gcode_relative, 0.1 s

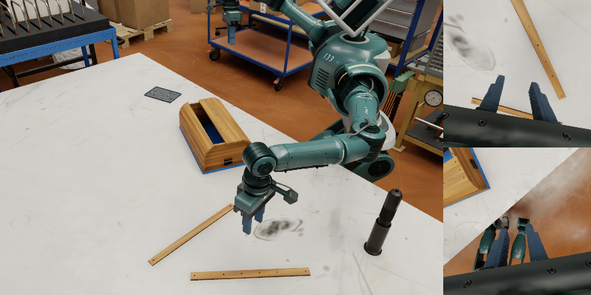R 468 -182 1041, -4 16 -99, 26 -95 -17, 27. L 389 658 883, 0 0 -100, 60 80 0, 40. Base. Camera 451 1278 1586, 3 -80 -60, -100 -4 1

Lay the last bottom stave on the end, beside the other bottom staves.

T2 G91 G1 X-0.1 Y9.7 Z-7.7 A0.2 B0.0 C9.4 S40.2
